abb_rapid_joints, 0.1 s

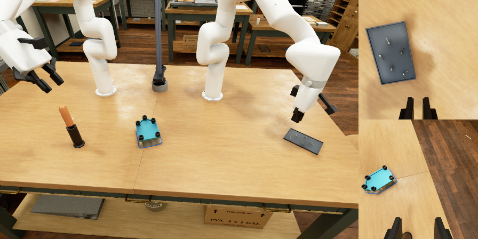R joints -10 0 5 102 36 74 -88, 576 -242 1120, 15 55 -82, 96 -26 0, 40. L joints -29 6 -12 124 2 49 -2, 419 647 911, 3 2 -100, 66 -75 0, 11. Camera 1093 190 1427, -76 -5 -64, -7 100 1
T_ROB_R: MoveAbsJ [-9.6,0.4,5.4,102.1,35.8,73.6,-88.3], vmax, fine, tool0;
T_ROB_R: g_MoveTo 40.4;
T_ROB_L: MoveAbsJ [-29.1,5.9,-12.5,123.9,2.0,48.6,-1.6], vmax, fine, tool0;
T_ROB_L: g_MoveTo 11.1;

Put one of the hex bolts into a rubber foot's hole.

T_ROB_R: MoveAbsJ [-9.7,0.5,5.4,102.1,35.8,73.6,-88.3], vmax, fine, tool0;
T_ROB_L: MoveAbsJ [-31.7,10.8,-14.6,118.7,3.7,50.2,-2.7], vmax, fine, tool0;
